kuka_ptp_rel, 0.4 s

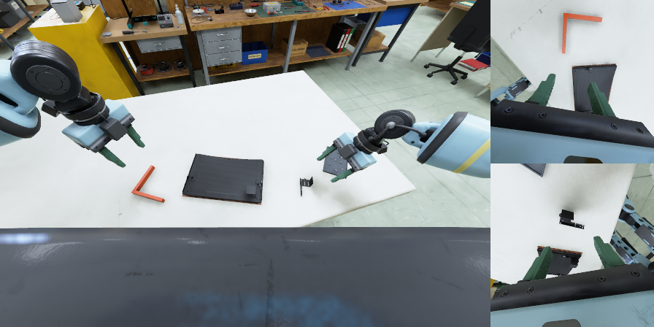R joints 95 64 -90 103 -76 65 100, 448 -282 894, -5 43 -90, -93 -34 -11, 75. L joints 102 64 -75 119 92 -98 121, 417 304 1022, -1 -3 -100, 92 -39 1, 60. Torso joints 459. Base. Head 0 56. Camera 152 0 1364, 56 0 -83, 0 -100 0

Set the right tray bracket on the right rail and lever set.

R: PTP_REL {A1 -6.91, A2 -0.70, A3 0.04, A4 -3.92, A5 3.50, A6 -12.34, A7 12.17}
R: GRIP(75.5)
L: PTP_REL {A1 0.44, A2 -0.23, A3 -0.01, A4 0.00, A5 -0.60, A6 -1.04, A7 0.08}
